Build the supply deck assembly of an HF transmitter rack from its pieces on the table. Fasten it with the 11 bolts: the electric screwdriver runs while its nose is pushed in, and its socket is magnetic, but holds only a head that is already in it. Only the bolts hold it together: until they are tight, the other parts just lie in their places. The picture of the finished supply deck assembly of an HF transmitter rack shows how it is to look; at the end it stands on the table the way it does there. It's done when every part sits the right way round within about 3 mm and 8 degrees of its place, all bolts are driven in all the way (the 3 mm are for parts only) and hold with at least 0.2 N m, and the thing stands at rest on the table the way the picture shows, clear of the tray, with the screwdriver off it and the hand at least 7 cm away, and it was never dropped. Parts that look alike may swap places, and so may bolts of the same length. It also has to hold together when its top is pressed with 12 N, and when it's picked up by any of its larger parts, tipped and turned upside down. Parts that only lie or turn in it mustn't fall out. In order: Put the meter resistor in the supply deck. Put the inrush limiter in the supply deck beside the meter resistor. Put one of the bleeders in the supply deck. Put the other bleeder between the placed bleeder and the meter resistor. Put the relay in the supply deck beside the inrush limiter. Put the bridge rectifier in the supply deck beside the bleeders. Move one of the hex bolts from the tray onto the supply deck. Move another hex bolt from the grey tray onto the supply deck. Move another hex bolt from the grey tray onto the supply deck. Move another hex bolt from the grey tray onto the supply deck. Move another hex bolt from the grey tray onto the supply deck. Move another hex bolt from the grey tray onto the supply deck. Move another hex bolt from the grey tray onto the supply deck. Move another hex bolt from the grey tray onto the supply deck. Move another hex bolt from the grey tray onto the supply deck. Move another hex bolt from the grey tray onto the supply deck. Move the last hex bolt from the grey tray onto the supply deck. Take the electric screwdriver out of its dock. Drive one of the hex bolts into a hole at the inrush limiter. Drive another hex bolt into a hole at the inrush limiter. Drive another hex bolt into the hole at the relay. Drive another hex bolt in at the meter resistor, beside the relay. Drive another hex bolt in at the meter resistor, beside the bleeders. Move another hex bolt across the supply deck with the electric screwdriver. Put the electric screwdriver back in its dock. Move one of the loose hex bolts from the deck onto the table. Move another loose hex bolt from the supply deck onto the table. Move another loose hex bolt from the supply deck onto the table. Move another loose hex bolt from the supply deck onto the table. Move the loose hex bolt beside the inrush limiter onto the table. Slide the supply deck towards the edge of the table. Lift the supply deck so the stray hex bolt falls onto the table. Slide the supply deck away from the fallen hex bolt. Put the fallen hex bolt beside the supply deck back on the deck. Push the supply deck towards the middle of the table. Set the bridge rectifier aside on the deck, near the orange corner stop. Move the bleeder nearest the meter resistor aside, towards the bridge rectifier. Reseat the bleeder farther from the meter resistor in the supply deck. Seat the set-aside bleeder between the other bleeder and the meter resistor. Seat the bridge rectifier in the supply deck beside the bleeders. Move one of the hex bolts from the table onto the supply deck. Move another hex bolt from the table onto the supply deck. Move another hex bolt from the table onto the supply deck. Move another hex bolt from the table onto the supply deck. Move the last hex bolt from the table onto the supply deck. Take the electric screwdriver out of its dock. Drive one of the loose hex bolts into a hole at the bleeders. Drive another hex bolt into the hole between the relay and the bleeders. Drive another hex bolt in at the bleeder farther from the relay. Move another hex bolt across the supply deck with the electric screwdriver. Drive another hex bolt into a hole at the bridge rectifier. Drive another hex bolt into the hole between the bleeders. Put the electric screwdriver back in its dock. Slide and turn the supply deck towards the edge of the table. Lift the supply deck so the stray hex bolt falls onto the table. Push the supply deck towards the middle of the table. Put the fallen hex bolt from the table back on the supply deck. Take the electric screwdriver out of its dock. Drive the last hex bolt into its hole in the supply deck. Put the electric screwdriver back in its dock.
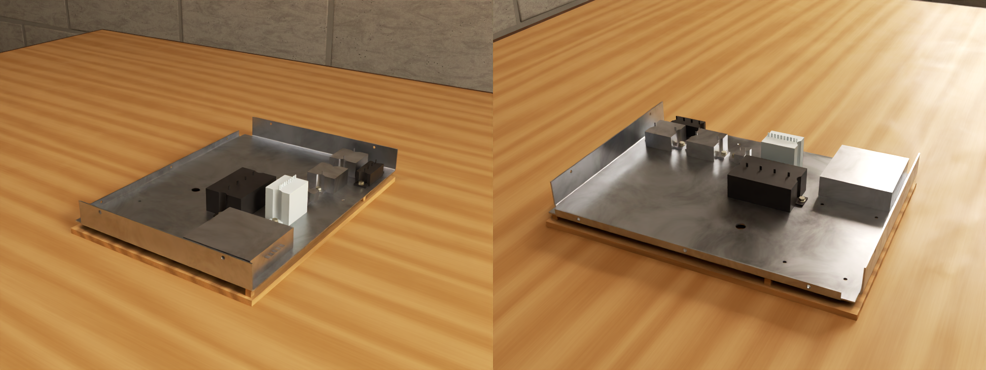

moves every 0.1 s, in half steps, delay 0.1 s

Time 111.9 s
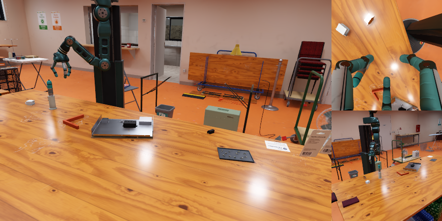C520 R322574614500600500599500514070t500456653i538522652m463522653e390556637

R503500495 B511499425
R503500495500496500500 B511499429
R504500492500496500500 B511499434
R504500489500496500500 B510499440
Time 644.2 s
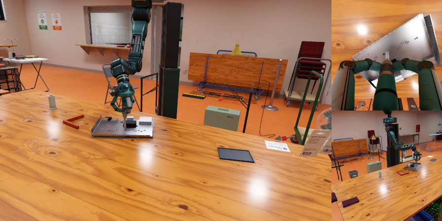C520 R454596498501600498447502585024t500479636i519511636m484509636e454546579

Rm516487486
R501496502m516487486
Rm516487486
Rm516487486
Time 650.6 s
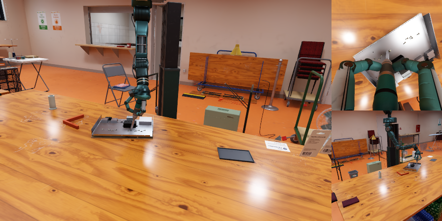C520 R468598499476597497448490585024t500479636i519511636m484509636e465547580

R497498500i482486485m515487487
R494496499i482486485m515487487
R493494498i482486485m515487487
R493494498i482486485m515487487
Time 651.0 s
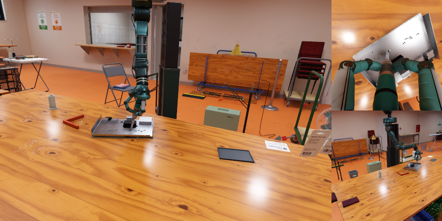C520 R467598499476597498448489585024t500479636i519511636m484509636e465547581

R493496498i482486485m515487487
R494498499i482486485m515487487
Rt500516488i482486485m515487487
R497498500i482486485m515487487
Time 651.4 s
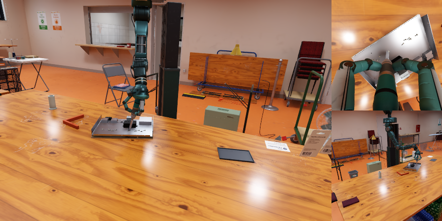C520 R466598499476597497448490585024t500479636i519511636m484509636e464547580

R496500498i482486485m515487487
R494500499i482486484m515487487
R496498501i482486484m515487487
R496498501i482486484m515487487
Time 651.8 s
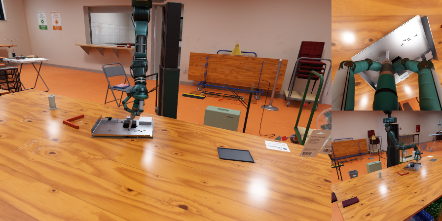C520 R465598498476597497448490585024t500479636i519511636m484509636e464547580

R494498499i482486484m515487487
Ri482486484m515487487
R496500501500498500500i482486484m515487487
R496500501506480501500i482486484m515487487
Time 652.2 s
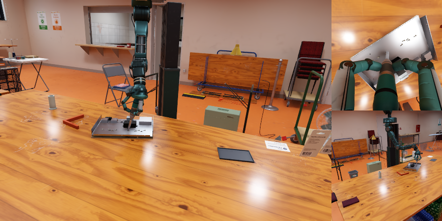C520 R464597498476597497448489585024t500479636i519511636m484509636e463547580

R498500501511458501500i482486484m515487487
R498500501514444501500i482486485m514487488
R497500500514442501500i482486485m514487488
R497500500506478501500i482486484m514487487
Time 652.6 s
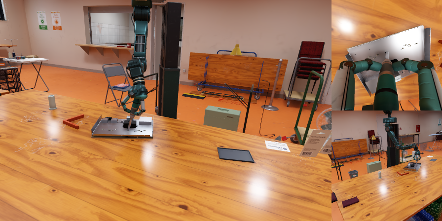C520 R464598499476597498425483564024t500479636i519511636m484509636e462545577

R500500500494524499500i482486484m514487487
R501500502487554500500i482485484m514487487
R500498500484558500500i482485484m514487487
R494498499489540493500t500516487i482485484m514487487
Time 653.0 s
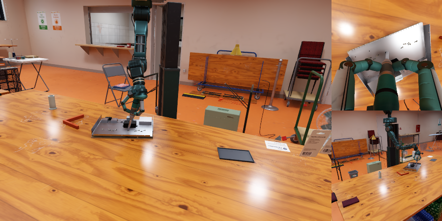C520 R464598499476597498438486577024t500479636i519511636m484509636e462546578

R484496500496518483500i482485484m514487487
R479496499499504477500i482485484m514487487
R476498499501500476500i482485485m514487488
R476500499502498477500i482485485m514487488
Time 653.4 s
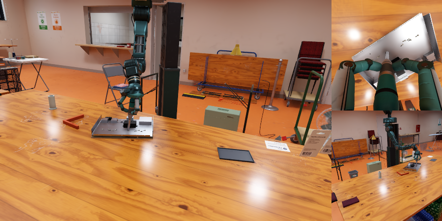C520 R461597498488599498447496585024t500479636i519511636m484509636e460547580

R476500499502500477500i482485485m514487488
R484500500500500484500i482485485m514487488
R493502501t500515488i482485485m514487488
Rt500516488i482485485m514487488
